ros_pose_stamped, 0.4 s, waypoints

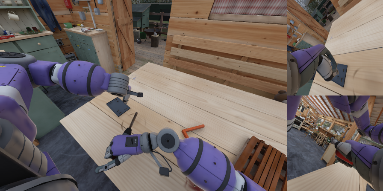R 180 202 91, -40 43 -81, -46 67 58, 0, tips 67 95 79, 21 40 79, 5 37 75, -12 35 68. L 416 345 102, -9 12 -99, -84 -55 0, 0, tips 18 -41 106, 19 -53 107, 7 -45 63, -10 -43 56. Base. Head 35 44. Camera 168 48 505, 59 42 -69, 58 -82 0
right_pose: {position: {x: 0.1797, y: 0.2016, z: 0.0909}, orientation: {x: 0.295, y: -0.904, z: -0.280, w: 0.131}}
right_gripper: {position: 0.0000}
right_thumb: {thumb_x: 0.0669, thumb_y: 0.0948, thumb_z: 0.0786}
right_index: {index_x: 0.0213, index_y: 0.0398, index_z: 0.0794}
right_middle: {middle_x: 0.0050, middle_y: 0.0374, middle_z: 0.0746}
right_ring: {ring_x: -0.0115, ring_y: 0.0348, ring_z: 0.0682}
left_pose: {position: {x: 0.4157, y: 0.3450, z: 0.1021}, orientation: {x: -0.878, y: 0.473, z: 0.068, w: 0.034}}
left_gripper: {position: 0.0000}
left_thumb: {thumb_x: 0.0182, thumb_y: -0.0407, thumb_z: 0.1058}
left_index: {index_x: 0.0189, index_y: -0.0533, index_z: 0.1074}
left_middle: {middle_x: 0.0068, middle_y: -0.0449, middle_z: 0.0627}
left_ring: {ring_x: -0.0101, ring_y: -0.0429, ring_z: 0.0559}
base: {forward: 0.0000, left: 0.0000, turn_left: 0.000}
head: {pan: 0.618, tilt: 0.766}

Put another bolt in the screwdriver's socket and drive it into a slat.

right_pose: {position: {x: 0.1799, y: 0.2014, z: 0.0915}, orientation: {x: 0.296, y: -0.905, z: -0.279, w: 0.128}}
right_thumb: {thumb_x: 0.0636, thumb_y: 0.0962, thumb_z: 0.0794}
right_index: {index_x: 0.0222, index_y: 0.0398, index_z: 0.0732}
right_middle: {middle_x: 0.0051, middle_y: 0.0393, middle_z: 0.0674}
right_ring: {ring_x: -0.0114, ring_y: 0.0375, ring_z: 0.0623}
left_pose: {position: {x: 0.4229, y: 0.3268, z: 0.1140}, orientation: {x: -0.781, y: 0.620, z: 0.078, w: 0.024}}
left_gripper: {position: 0.0003}
left_thumb: {thumb_x: 0.0192, thumb_y: -0.0465, thumb_z: 0.1027}
left_index: {index_x: 0.0204, index_y: -0.0483, index_z: 0.1041}
left_middle: {middle_x: 0.0068, middle_y: -0.0454, middle_z: 0.0635}
left_ring: {ring_x: -0.0100, ring_y: -0.0431, ring_z: 0.0565}
base: {forward: -0.0001, left: 0.0000, turn_left: 0.000}
